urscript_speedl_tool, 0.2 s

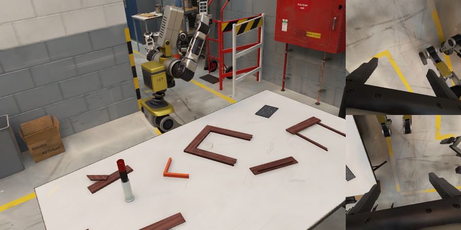R 181 513 2122, 0 100 -1, -58 1 81, 110. L 25 785 2334, -1 100 0, -17 0 -99, 110. Base. Camera 982, -5 49 87, 99 11 0

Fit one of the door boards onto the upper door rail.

speedl(in_tool([0.001, -0.071, -0.003, -0.01, 0.00, 0.18]), a=5) # right
rq_move(0) # right
speedl(in_tool([0.080, 0.016, 0.003, 0.01, 0.01, 0.17]), a=5) # left
rq_move(0) # left
set_base([0.089, 0.004, 0.18])
